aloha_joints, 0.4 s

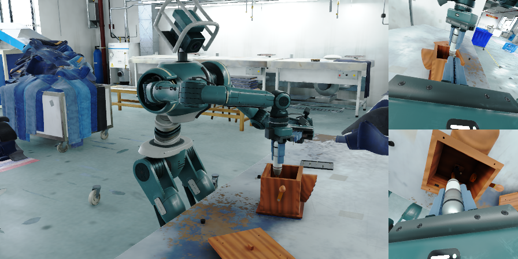R joints 98 33 -103 81 -82 83 -3, 536 -177 179, 0 0 -100, 77 -64 0, 32. L joints 40 27 -40 80 -55 57 -79, 529 18 205, 9 -100 -4, -100 -9 0, 2. Torso joints 377. Base. Camera 1020 -1482 623, -52 82 -24, 85 53 -2
[0.701, 0.473, -0.702, 1.388, -0.959, 0.990, -1.371, 0.02, 1.704, 0.575, -1.794, 1.418, -1.438, 1.441, -0.052, 0.29, 0.377, 0.000, 0.000, 0.000]

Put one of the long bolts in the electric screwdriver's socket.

[0.702, 0.472, -0.702, 1.386, -0.959, 0.991, -1.371, 0.04, 1.701, 0.579, -1.795, 1.426, -1.439, 1.435, -0.044, 0.00, 0.376, 0.000, 0.000, 0.000]
